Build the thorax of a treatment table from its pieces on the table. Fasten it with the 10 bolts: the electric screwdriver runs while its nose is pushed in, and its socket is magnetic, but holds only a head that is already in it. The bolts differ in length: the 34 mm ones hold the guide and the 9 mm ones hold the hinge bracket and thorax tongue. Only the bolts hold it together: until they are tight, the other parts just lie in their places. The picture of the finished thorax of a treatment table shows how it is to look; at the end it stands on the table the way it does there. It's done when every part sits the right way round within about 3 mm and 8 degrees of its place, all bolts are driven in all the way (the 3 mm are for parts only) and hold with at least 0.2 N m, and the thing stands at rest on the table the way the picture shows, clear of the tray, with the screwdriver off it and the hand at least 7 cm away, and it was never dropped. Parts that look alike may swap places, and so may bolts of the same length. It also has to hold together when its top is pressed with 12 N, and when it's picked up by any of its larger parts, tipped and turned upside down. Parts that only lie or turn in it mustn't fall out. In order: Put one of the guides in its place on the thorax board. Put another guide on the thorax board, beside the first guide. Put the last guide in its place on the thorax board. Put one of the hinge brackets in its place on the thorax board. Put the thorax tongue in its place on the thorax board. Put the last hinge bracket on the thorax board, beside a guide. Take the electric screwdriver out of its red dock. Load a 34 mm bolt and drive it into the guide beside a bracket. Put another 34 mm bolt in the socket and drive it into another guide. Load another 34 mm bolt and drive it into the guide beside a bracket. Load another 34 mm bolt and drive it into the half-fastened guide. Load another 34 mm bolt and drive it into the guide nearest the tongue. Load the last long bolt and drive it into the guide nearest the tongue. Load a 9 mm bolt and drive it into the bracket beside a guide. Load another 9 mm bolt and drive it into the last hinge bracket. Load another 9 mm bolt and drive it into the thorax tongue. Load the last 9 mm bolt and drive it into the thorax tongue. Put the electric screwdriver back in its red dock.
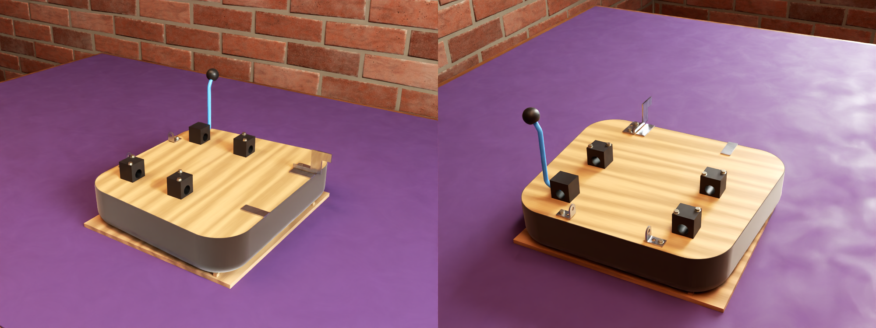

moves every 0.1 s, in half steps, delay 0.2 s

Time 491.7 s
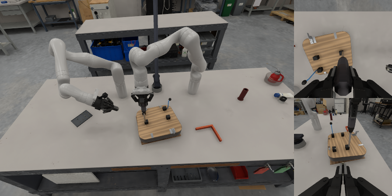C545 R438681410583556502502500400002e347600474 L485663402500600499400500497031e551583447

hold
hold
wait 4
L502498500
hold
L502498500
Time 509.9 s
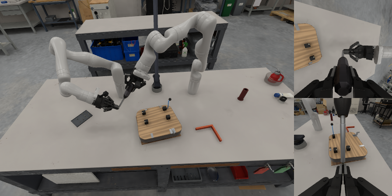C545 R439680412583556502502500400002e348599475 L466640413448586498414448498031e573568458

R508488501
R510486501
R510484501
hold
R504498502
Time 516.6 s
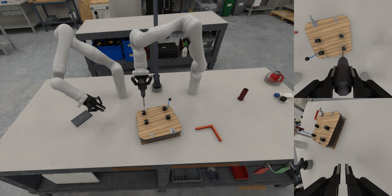C545 R411689417565576502436556448011e368578476 L484652428500600499400500497031e556572462

R467520511530546517500
R465522511530546517500
R463524512530548517500
R463522512528548517500
R462522514527550517500
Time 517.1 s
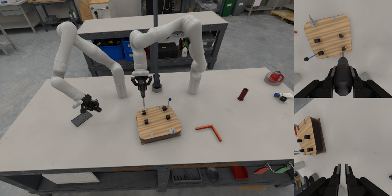C545 R402695420555584501416555498011e376574473 L484653428500600499400500497031e556572462

R463522512525550516500
R465520513523550516500e523490494
R465520513523552516500
R463520510522552518500
R463520510520552518500
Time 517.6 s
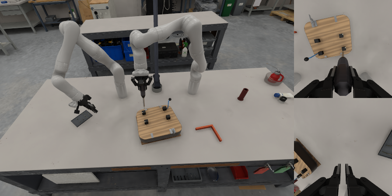C545 R391702424542591501423535553011e382571470 L484653428500600499400500497031e556572462

R463520510519552516500
R463522510517554516500
R463524510515554515500
R463522512514554517500
R463520510512556517500
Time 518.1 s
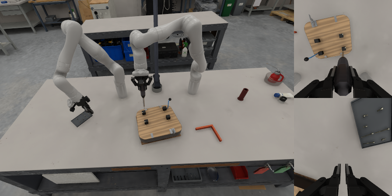C545 R381707427529596500455513588011e388570466 L484653428500600499400500497031e556572462

R465520509510556517500
R463522510511556515500
R465522513509556515500
R464522515506556517500
R467522513504552517500
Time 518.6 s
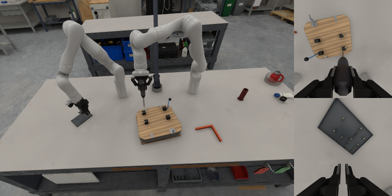C545 R372713430515599500504499600011e392570461 L484653428500600499400500497031e556572462

R467520511503548514500
R473522509503542510500
R477522508501532510500
R489524505499518506500
R494520503
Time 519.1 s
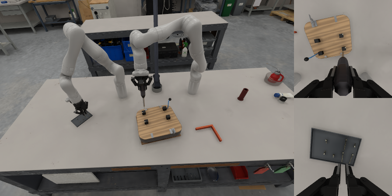C545 R363719433503600500549499587011e394572455 L484653428500600499400500497031e556572462

R498512498
hold
hold
hold
hold
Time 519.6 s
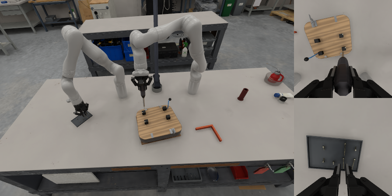C545 R361723433500600499556500583011e393574452 L484653428500600499400500497031e556572462

hold
hold
hold
hold
hold
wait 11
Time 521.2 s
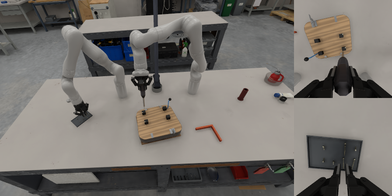C545 R361723433500600499556500583011e393574452 L484653428500600499400500497031e556572462

hold
hold
hold
hold
hold
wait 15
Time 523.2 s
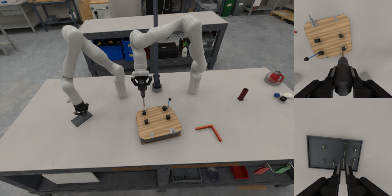C545 R361723433500600499556500583011e393574452 L484653428500600499400500497031e556572462

hold
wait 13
R500502500 L500500500
R502510500 L502506500
R502518500e486510495 L504512498
R502520500 L504514496
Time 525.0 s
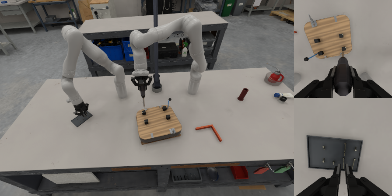C545 R361723433500600499556501583011e393574452 L484654428500600499400500497031e556572462

R502518500 L502510496
R502514500
R500510502
hold
hold
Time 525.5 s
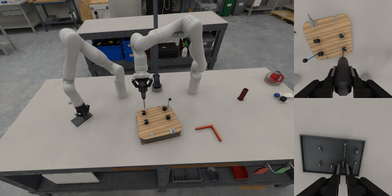C545 R362728433500600500556500583011e389576450 L485657427500600499400500497031e556572462

hold
R500498500500502500497
hold
hold
hold
hold
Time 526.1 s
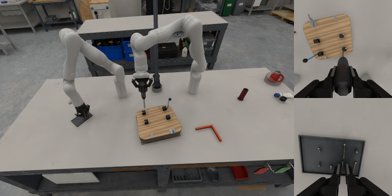C545 R362728434500600499556500583009e389576450 L485656427500600499400500497031e556572462

hold
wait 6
R498502502 L500500500
R494504503 L502504500
R494504503 L502508502
R496504502 L500508502
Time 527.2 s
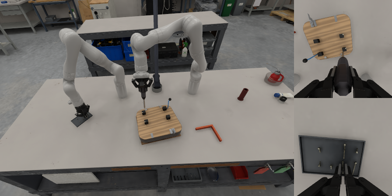C545 R362728434500600499556500583006e389576450 L485657427500600499400500497031e556572462

L500510500
R500504502 L500514500500500498500
hold
R500504502500500500495
hold
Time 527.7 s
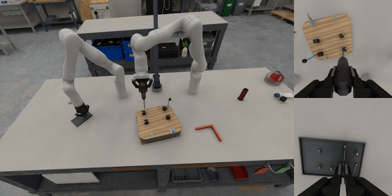C545 R361729434500600499556500583005e388577450 L485658428500600499400500497031e557571462

hold
L500496500
hold
hold
hold
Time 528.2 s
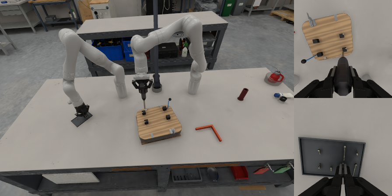C545 R361729434500600499556501583002e388577450 L485659428500600499400500497031e556572461

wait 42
L500504500
R500502500 L500514498
R500498500 L500522498
R500492498 L502524498
R500482498 L504520502
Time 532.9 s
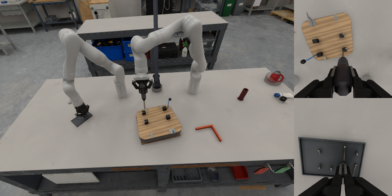C545 R361729434500600499556501583002e388577450 L485660428500600499400500497031e556572461

R500470498500498500500 L506516503
R508456499500492498500 L504514502
R521438494500482496500
R544428486501468492500
R568426479499454488500 L502512502
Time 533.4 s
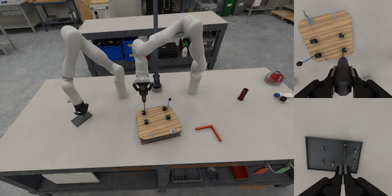C545 R361724434500600499556501583002e392573453 L485664428499600499400499497031e557571461

R581426476499446486500
R577424477497444486500
R570428479496444483500 L504512502
R568436481492442481500
R566446478492442483500
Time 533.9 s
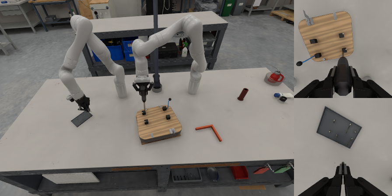C545 R376705430509600500522498598002e405564466 L485665428499600499400499497031e557572461

R563452476490444483500
R559460476488444483500 L502514500
R554466479486444483500e489500513 L502514502
R548474481486444483500e475502512
R540482484484446482500 L504512502
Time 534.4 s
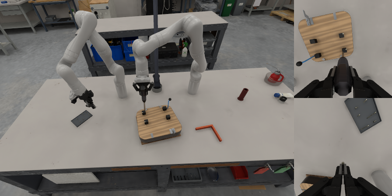C545 R393690424522598500471506595002e409561473 L485665428499600498400499497031e557571461

R533492487482448482500e461508504
R531500493481448484500e449512509
R529502493479450484500
R525504492479452484500 L502512500
R525504492477452484500
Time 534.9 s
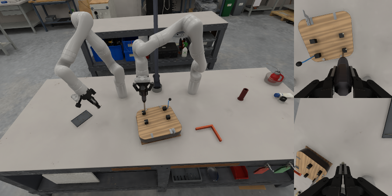C545 R404684420537593501428528564002e401562476 L485665428499600498400499497031e557571461

R525504494475452486500
R527502493475452486500
R527502493473452483500 L504514500
R527502493472454483500e452520499
R525502492470454483500 L502514500
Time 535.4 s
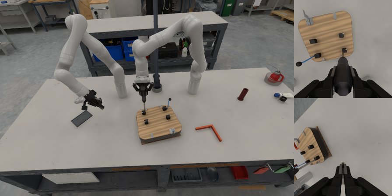C545 R411685418548588501414547519002e392566475 L485665428499600499400499497031e557572461

R525500492469452485500
R525500492467454485500 L502514502
R527500493466454483500
R527502493466456483500
R527504493463456484500 L502514502
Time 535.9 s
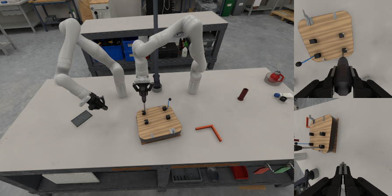C545 R418685416560580502424557468002e380571474 L485665428499600499400499497031e557572461

R529504493461458484500
R529504495461458484500 L504514502
R527504493459460484500
R525502490460462482500e436556500
R527502493460462482500
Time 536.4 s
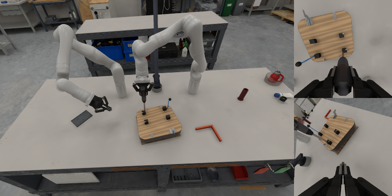C545 R425686414570571502455547424002e367580474 L485666428499600498400499497031e557572461

R527502493457464484500
R527502491457466486500 L502512502
R525500490461470486500
R527488495471478489500
R526476497481488492500 L502514502
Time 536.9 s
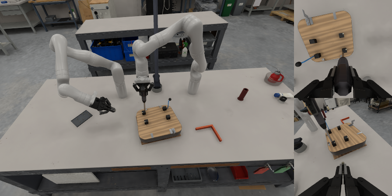C545 R433687411579561502490516402002e351595473 L485666428499600498400499497031e557571461

R522474500490494497500 L504514502
R514480501
R508488501 L504514500
hold
hold
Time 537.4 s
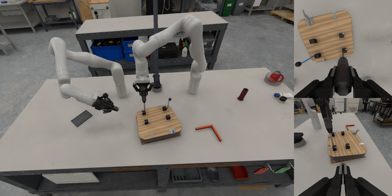C545 R438683410582557502502500400002e349598473 L485666428499600498400499497031e557571462

hold
R500500500
L502514502
L502514500
hold
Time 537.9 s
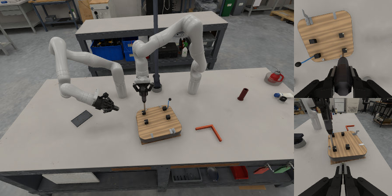C545 R439682410582557502502500400002e349598473 L485666428499600498400499497031e557572461

L502514500
hold
hold
L504514502
hold
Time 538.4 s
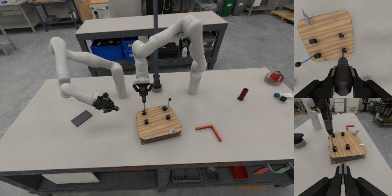C545 R439682410582557502502501400002e349598473 L485666428499600499400499497031e556572461

hold
L502514500
L502516502
hold
hold
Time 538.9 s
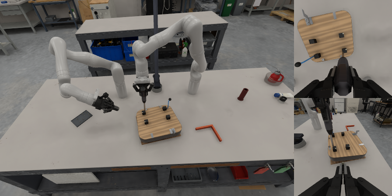C545 R439682410582557502502501400002e349598473 L485666428499600499400499497031e557572461

hold
hold
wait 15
L504510500
L504496500
L502478498502500498500
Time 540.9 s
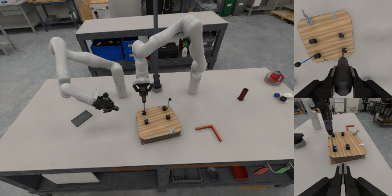C545 R439682410582557502502501400002e349598473 L485666428499600498400499497031e556572461

L493454491501500506500
L478422480498500520500
L459410466497500536500
L450418453498500546500
L449418449499500552500
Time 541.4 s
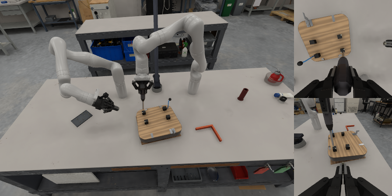C545 R439682410582557502502501400002e349598473 L483657426493600499400493497031e559570462

L452424455499500550500
L455452463498498540500
L459482472499498528500
L469504487501500514500
L484512494499500506500
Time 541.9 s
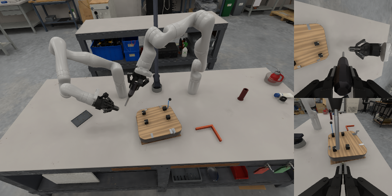C545 R439682410582557502502500400002e349598473 L472640415457590497410457498031e572567461

L492506499
hold
hold
hold
hold
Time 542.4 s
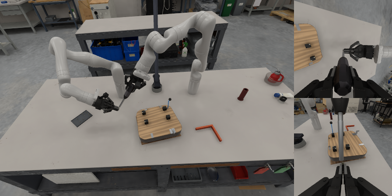C545 R439682410582557502502501400002e349598473 L466641412449586497414449497031e572567459

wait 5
L500498500500500502500
hold
hold
hold
hold
L500498500
hold
hold
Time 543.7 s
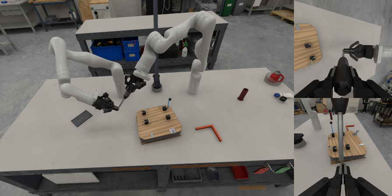C545 R439682410582557502502501400002e349598473 L466641413449586497414449497031e573567459

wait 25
R500498502
R502496504
R502494504
R500494502
R500496502
hold
hold
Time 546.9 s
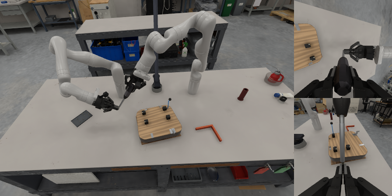C545 R439681411582557502502501400002e349597474 L466641413449586497414448497031e573567459

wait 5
R502496500
R504490500
R506488503
R508486503
R510486503
R512484501500498498500
